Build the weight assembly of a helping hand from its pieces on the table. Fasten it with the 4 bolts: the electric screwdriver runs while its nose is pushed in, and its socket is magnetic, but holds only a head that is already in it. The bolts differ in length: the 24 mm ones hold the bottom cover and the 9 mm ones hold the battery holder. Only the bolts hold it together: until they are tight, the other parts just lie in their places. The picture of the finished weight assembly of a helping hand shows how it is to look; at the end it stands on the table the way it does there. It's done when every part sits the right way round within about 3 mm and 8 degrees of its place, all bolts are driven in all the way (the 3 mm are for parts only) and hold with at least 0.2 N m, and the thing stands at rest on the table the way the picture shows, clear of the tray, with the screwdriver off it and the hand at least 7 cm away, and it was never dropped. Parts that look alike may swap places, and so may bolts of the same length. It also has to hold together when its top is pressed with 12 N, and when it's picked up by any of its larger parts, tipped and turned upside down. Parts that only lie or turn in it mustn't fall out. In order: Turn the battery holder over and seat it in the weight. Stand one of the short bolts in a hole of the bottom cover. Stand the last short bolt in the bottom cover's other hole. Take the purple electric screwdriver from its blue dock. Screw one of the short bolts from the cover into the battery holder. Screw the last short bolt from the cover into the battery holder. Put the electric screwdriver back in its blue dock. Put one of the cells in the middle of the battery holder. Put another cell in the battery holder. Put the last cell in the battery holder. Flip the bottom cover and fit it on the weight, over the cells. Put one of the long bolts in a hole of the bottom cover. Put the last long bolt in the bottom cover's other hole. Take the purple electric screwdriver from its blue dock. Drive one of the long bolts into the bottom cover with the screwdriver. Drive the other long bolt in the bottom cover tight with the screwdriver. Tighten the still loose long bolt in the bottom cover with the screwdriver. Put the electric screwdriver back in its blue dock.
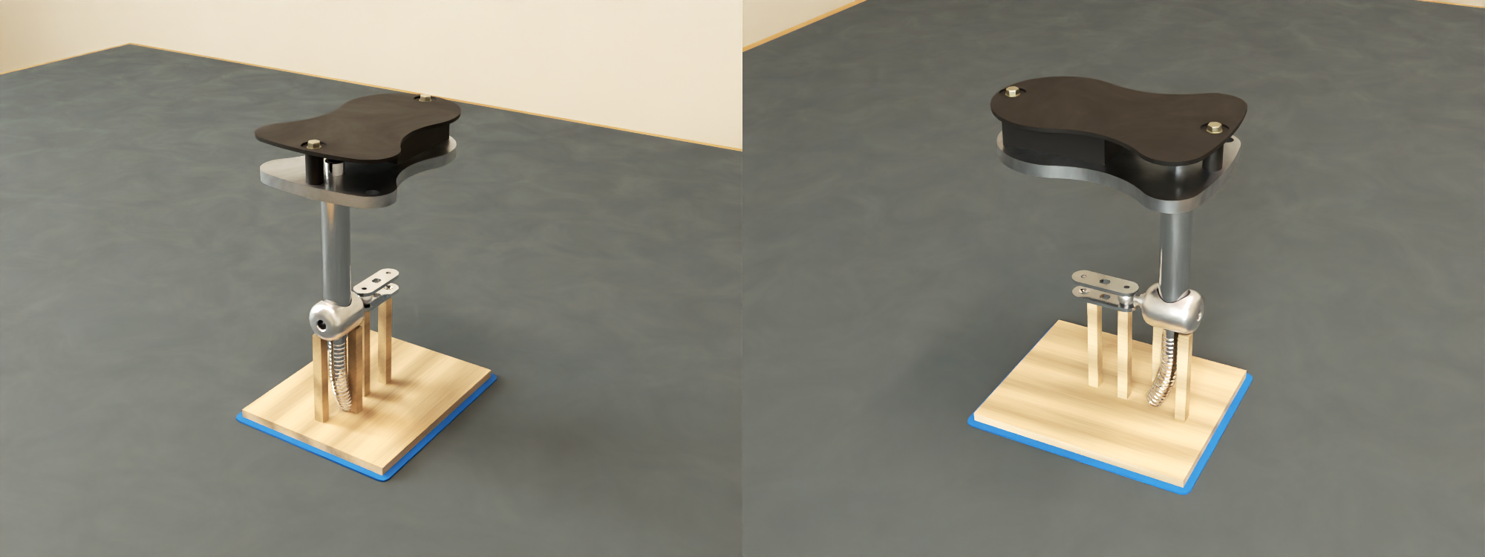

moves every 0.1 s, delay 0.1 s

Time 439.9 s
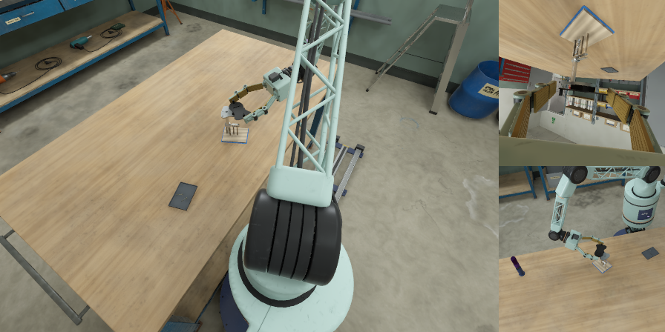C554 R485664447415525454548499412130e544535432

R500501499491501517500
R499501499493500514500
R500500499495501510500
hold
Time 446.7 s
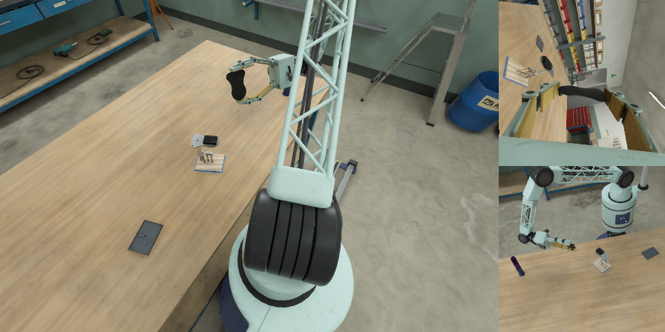C554 R485635446412500453484406530113e546531430

hold
hold
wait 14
R498501497498498499500
R493502491494494496500
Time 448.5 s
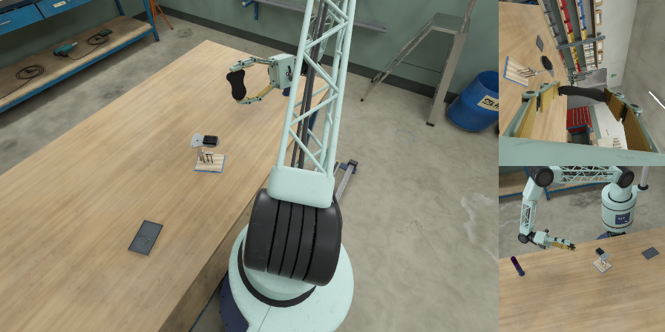C554 R485635446412500453483406530113e546531430

R486504484490490493500
R481505477487485489500
R478505472484482487500
R475505469483480485500
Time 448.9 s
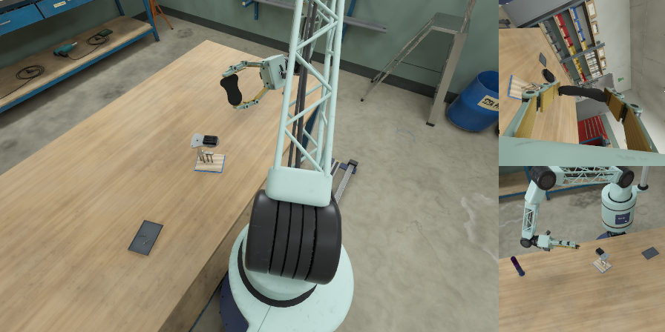C554 R479637438420502440467415541113e539532432

R473505467483480483500
R472505467484479481500
R473506468485479480500
R474508469487479480500
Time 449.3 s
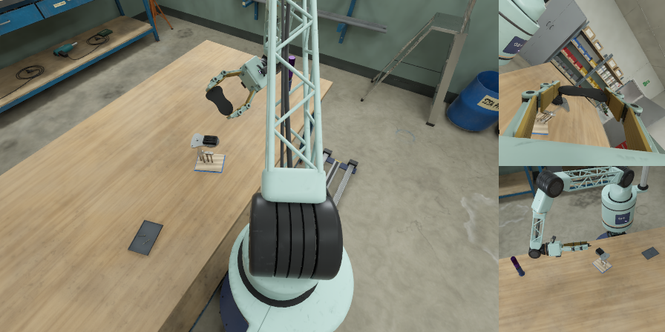C554 R468639425441503419435439545113e519534435

R475510469488480479500
R476513470489480478500
R478517473491480477500
R481520478493481478500
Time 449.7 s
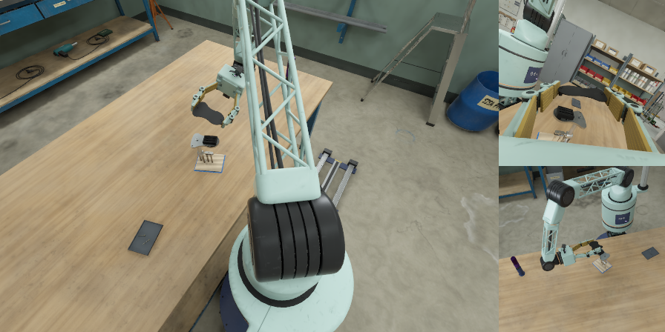C554 R459644412467502406410471531113e496537436

R486521483495483481500
R490520488496487484500
R494516492498492489500
hold
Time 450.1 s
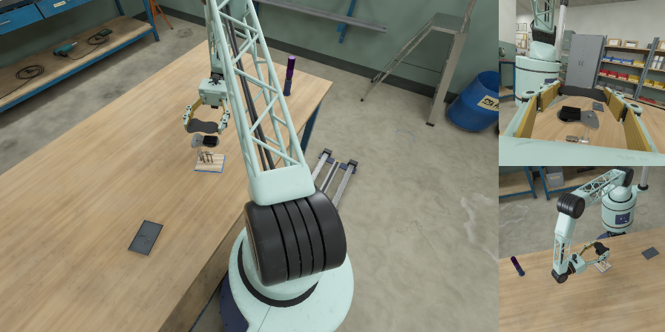C554 R453652406490500401401498510113e476547436

hold
R500499500501500500500
hold
hold
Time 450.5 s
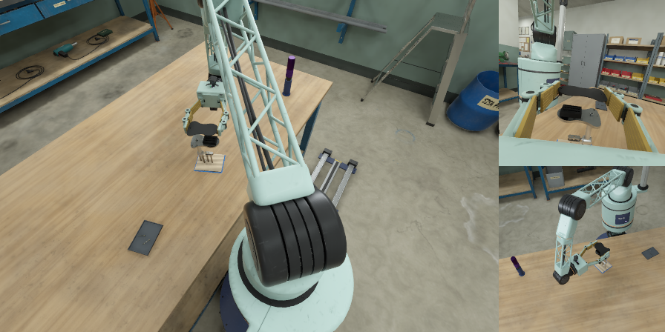C554 R453653405491501400400500509113e474548435

hold
hold
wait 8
R500501500
R500504500
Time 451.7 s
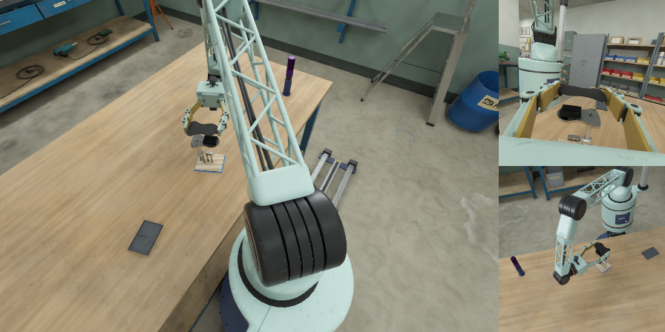C554 R452653405491501400400500509113e473548435

R500509500
R500513499
R500515499
R500514499
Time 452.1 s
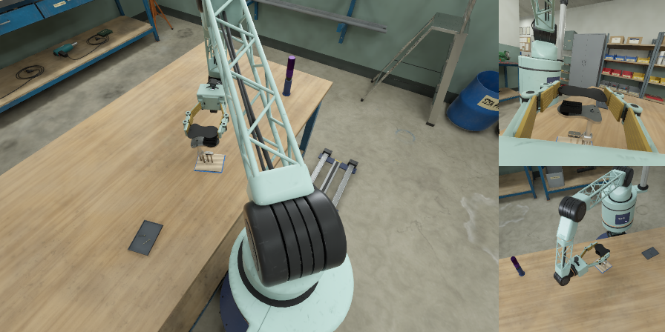C554 R452657405492500400400500508113e473551436

R500513500
R500510500
R500508500
R500506499
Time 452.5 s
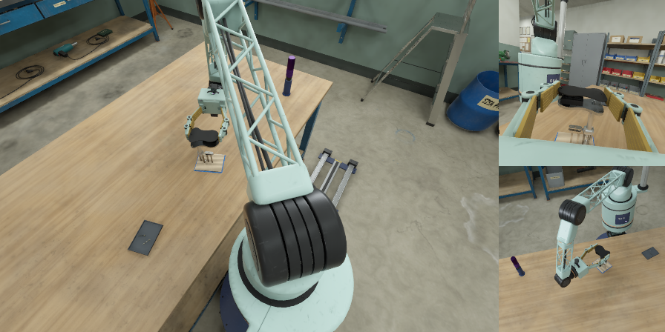C554 R452661405492500400400500508113e473556437

R499505500
R499504500
R500504500
R500503500
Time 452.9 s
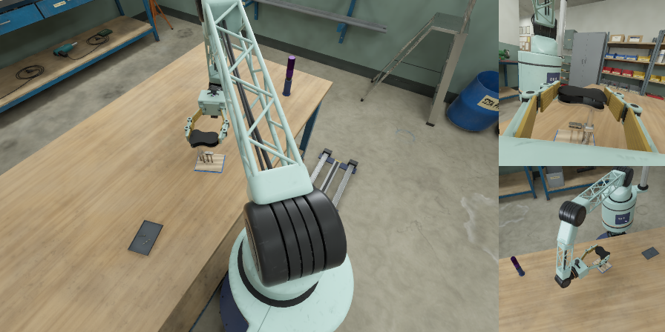C554 R452664405492501400400500508113e472558438

R500502500
hold
hold
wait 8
R500501500500500499514
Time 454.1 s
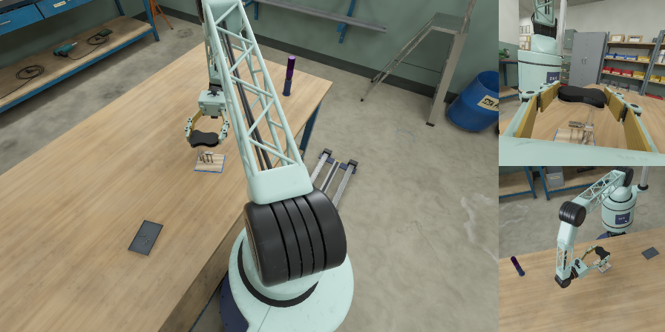C554 R452664405491501400400500509113e472558438

hold
hold
hold
hold
